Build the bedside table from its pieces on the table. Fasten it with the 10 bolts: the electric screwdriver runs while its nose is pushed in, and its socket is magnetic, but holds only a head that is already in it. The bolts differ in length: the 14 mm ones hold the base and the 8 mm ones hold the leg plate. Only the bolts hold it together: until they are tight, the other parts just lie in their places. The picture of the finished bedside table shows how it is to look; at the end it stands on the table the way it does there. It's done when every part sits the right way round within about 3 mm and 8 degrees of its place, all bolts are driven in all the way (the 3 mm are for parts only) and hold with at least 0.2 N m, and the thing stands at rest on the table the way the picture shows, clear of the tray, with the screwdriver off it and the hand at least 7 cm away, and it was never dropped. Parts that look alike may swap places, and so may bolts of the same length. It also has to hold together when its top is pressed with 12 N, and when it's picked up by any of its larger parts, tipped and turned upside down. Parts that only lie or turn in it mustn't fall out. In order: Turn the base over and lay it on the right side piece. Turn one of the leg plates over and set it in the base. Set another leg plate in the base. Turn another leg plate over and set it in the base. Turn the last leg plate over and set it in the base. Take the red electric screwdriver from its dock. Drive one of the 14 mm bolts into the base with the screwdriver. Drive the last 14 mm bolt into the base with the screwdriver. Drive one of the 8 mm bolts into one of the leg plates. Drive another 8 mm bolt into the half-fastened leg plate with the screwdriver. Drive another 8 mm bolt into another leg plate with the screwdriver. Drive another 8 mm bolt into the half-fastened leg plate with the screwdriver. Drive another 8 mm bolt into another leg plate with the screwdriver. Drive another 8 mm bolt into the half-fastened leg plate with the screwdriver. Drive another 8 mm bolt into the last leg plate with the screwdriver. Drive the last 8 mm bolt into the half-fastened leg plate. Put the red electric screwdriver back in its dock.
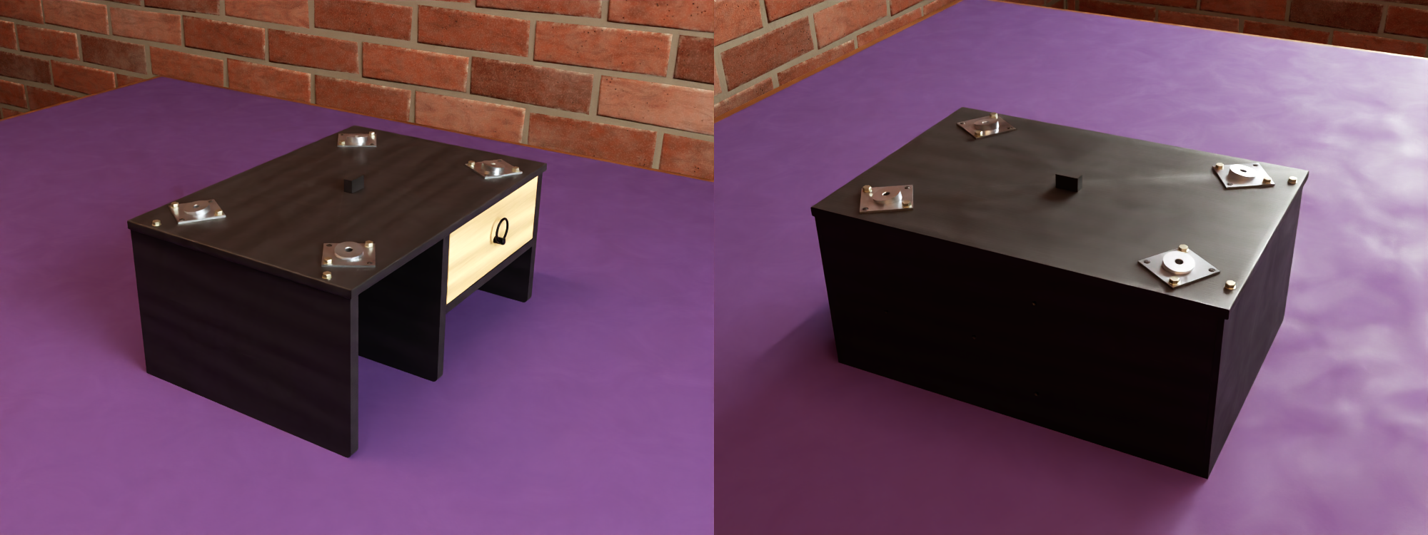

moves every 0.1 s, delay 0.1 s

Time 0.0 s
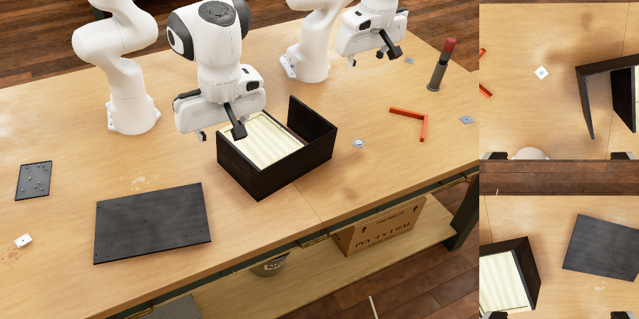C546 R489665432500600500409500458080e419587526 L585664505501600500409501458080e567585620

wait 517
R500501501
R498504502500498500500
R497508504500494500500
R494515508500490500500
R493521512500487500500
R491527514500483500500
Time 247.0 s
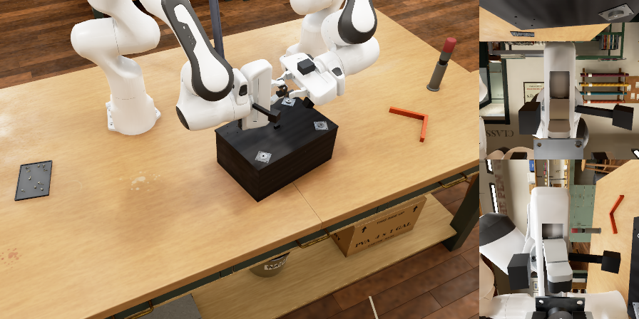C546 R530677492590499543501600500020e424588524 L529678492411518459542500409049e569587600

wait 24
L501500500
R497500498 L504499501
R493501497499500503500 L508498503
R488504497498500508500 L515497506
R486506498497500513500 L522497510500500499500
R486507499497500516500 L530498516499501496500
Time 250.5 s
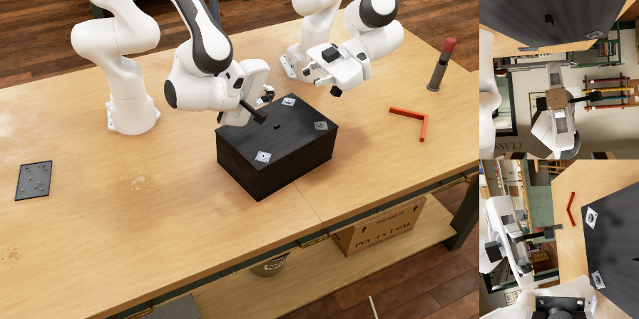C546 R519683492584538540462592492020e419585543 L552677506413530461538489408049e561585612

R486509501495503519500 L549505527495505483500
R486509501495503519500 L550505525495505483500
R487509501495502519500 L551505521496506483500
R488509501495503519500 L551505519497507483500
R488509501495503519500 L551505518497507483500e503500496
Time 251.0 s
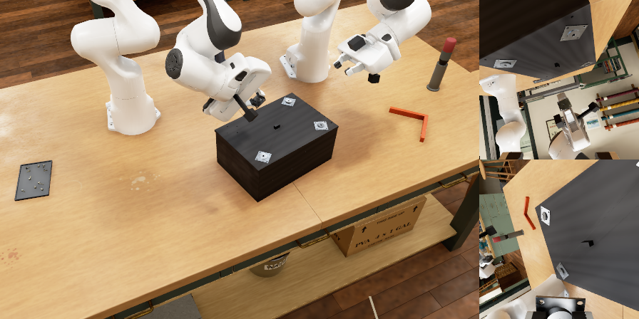C546 R512688492567567532433573488020e418586553 L578679518422551465524472407055e559585616

R487509501494503519500 L551505519497507484500
R486509501494503519500 L551505519497507485500
R486508501494504519500 L552505520498507485500
R487508500493504518500e505505518 L552506521498507485500
R487508500493504518500 L552505523498508485500
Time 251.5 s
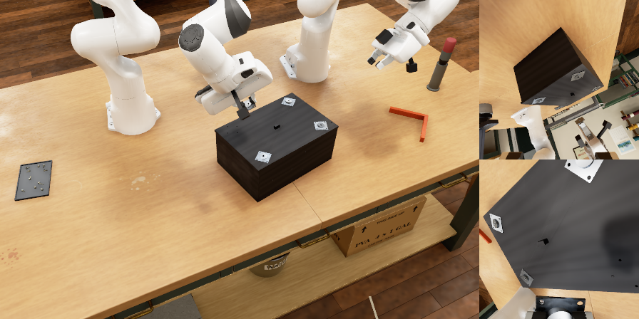C546 R505692492542589520411545488020e419588561 L604681529434569470503463407055e563585614

R486508501493504518500 L551505526499508486500
R485508501493504518500 L549505528499508486500
R485508501493504518500 L546505531499509486500
R486509500493505517500 L544504533500509486500
R489513501494504514500 L543504534500509486500
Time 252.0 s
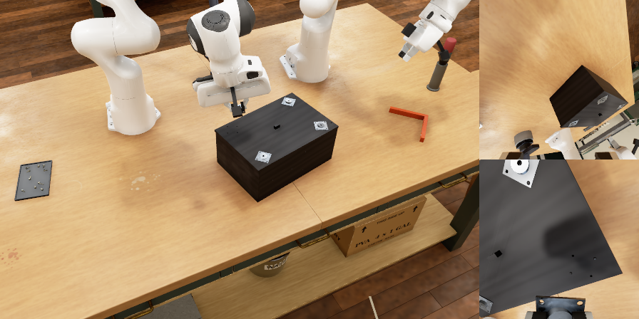C546 R498696492515599507402516491020e422590568 L627684542447581476482462409055e567585613

R492515501495502510500 L542505535500510486500
R495513500e509502499 L540505538501510486500e503500499
R499509500499500501500 L539504540502510486500
R500505500 L538504541502511486500
L539505542502512486500
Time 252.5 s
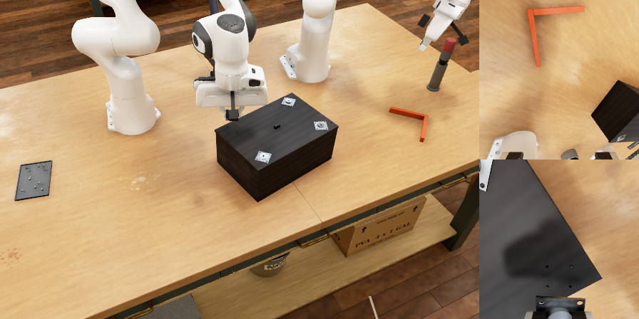C546 R494702492500600500400500494020e426591569 L648686561464592484458469415055e569585614

L539506542503512486500
L541505539503512486500
L543505535504512486500
L544505532504511487500
L542507528504511488500
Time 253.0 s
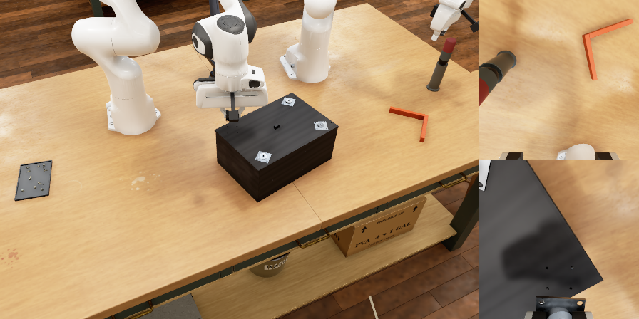C546 R494703492500600500400500494020e426591569 L671688583486599495433487427055e576585615

L538509524504509489500
L529513518503507492500
L519515513502504494500
L510514505
L504510501500501498500
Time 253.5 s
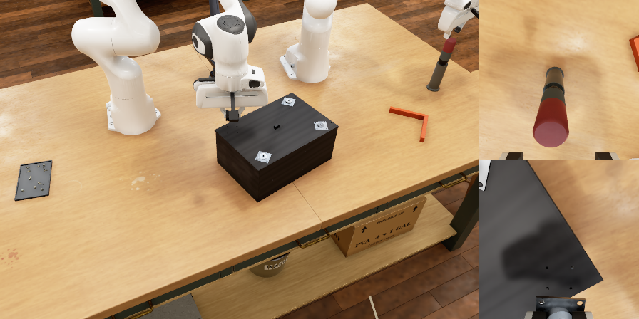C546 R494703492500600500400500494020e426591569 L685693593499600500424499435055e584586615

hold
hold
hold
hold
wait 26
R500504499
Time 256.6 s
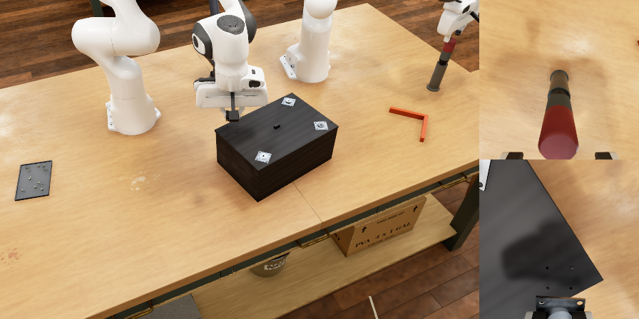C546 R494703492500600500400500494020e426591569 L686696593501600500423501436055e585586615

R499514498500499500500
R499524498500498499500
R500528500500498497500e504492465
R501521502500498497500
R501511502
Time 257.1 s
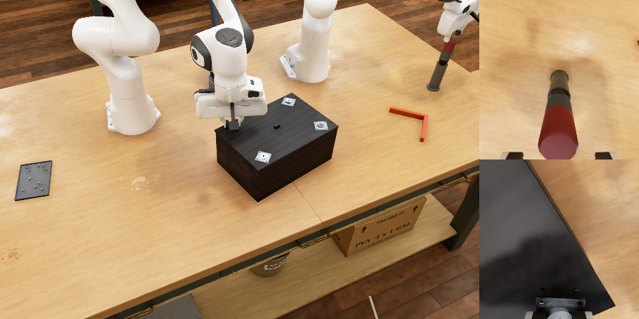C546 R494713492503600501400503492020e429588556 L686696593501600501423501436055e585586615

hold
hold
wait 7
R500501500
hold
R500502500
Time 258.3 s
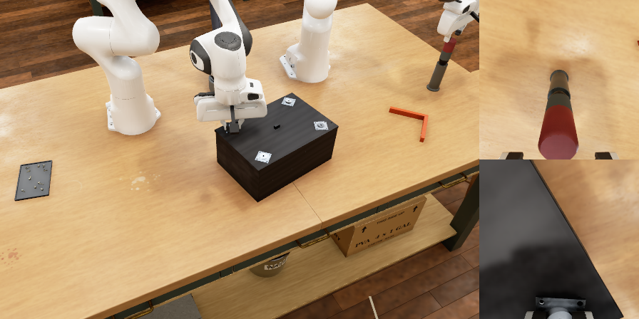C546 R494714492503600500400503491020e429588555 L686696593501600500423501436055e585586615

hold
hold
R500501499
R500501500500500499515
R500500500500500499508
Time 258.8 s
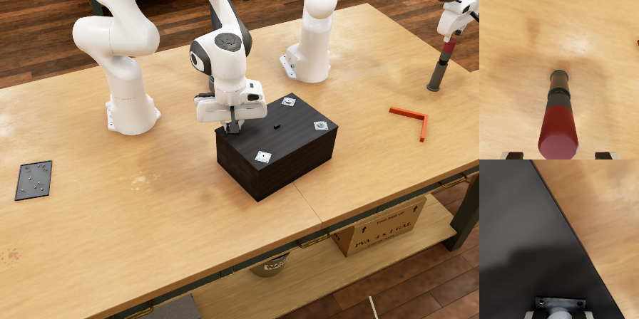C546 R494715492503600501400503491020e429588554 L686696593501600500423501436055e585586615

hold
hold
hold
hold
hold
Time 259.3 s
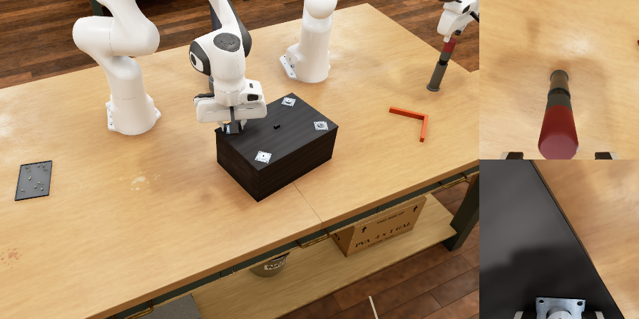C546 R494715492504600500400504491035e429588554 L686696593501600500423501436055e585586615

hold
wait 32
R500499500
R500496500
R498489498
R496483496
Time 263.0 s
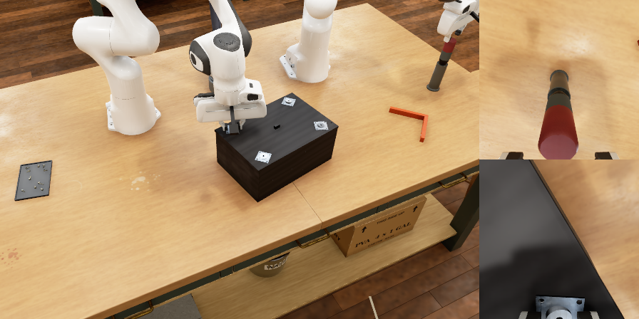C546 R494714492504600500400504491028e429588555 L686696593501600500423501436055e585586615

R488484487500500501500
R476492475501499501500
R466501466501499501500
R462508463501498501493
R461510464
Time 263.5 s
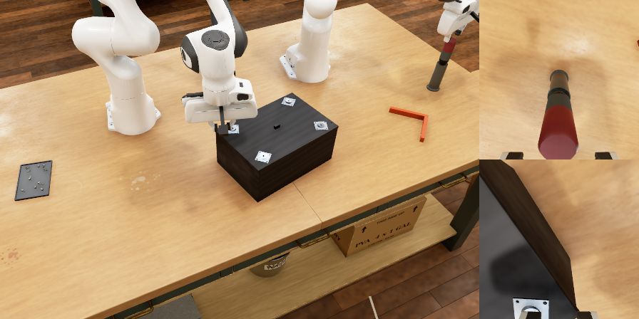C546 R485709483503600501401503490028e427588558 L686696593501600500423501436055e585586615

R460510465500499501493
R459509466500499500493
R458509468500499500494
R455509470500500501495
R454508473
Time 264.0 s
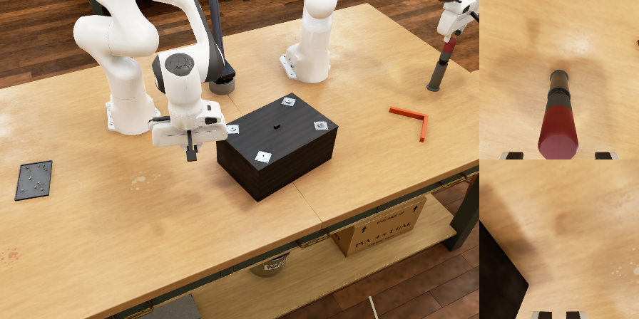C546 R462714463503600503401503486007e424586541 L686696593501600500423501436055e585586615

R452506476500499501500
R452505479
R451505482
R450506484
R449506486500499501500
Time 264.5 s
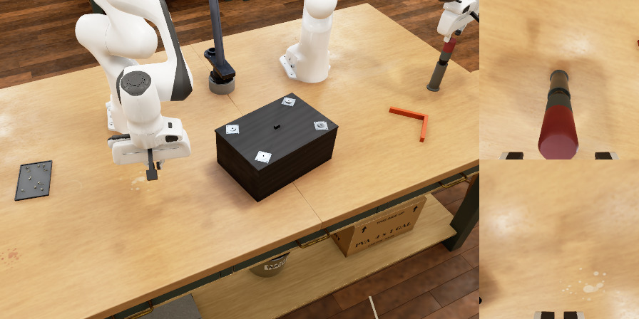C546 R440717453502600503401502485007e420586534 L686696593501600500423501436055e585586615

R448505488
R447504491
R447505495
R447505498500499501500
R446506501
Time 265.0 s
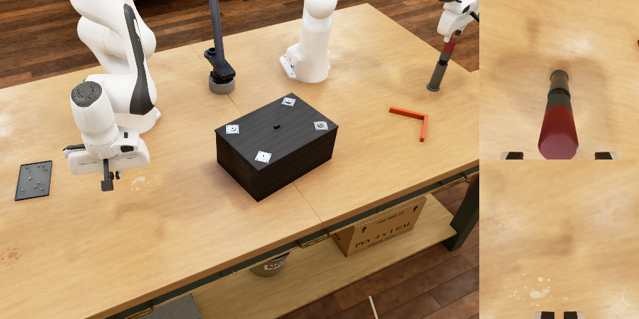C546 R410720447501600503401502484007e411586526 L686696593501600500423501436055e585586615

R446506504
R447506506500500501500
R448505508500499501500
R449505510
R450505514
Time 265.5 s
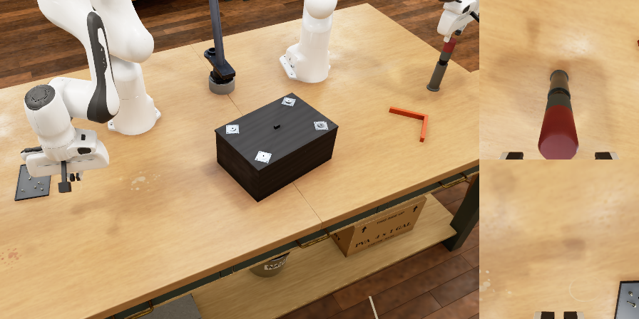C546 R382723450501600504402501481007e402587523 L686696593501600500423501436055e585586615

R451506518500499501500
R451506521
R452506523500499501500
R454507526501499501500
R457509528
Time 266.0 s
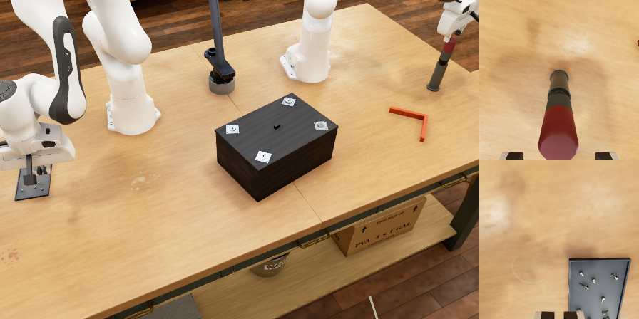C546 R359726459500600504402501480007e396588523 L686696593501600500423501436055e585586615

R461511530501499501500e480504502
R466514532
R474516527500499501500
R484519519
R492517510
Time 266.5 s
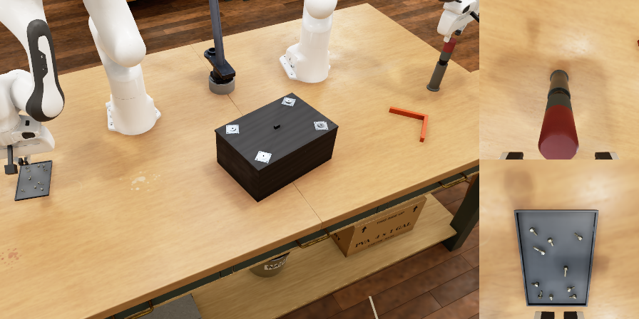C546 R339733475499600505403501477007e383591522 L686696593501600500423501436055e585586615

R497512504
R499506501
R500503500
hold
hold
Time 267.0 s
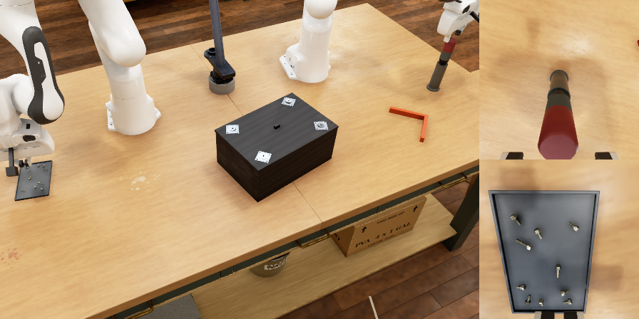C546 R338738477499600505403500477007e380593520 L686696593501600500423501436055e585586615

hold
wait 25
L501506500
L502520499
L501534499
L500530499
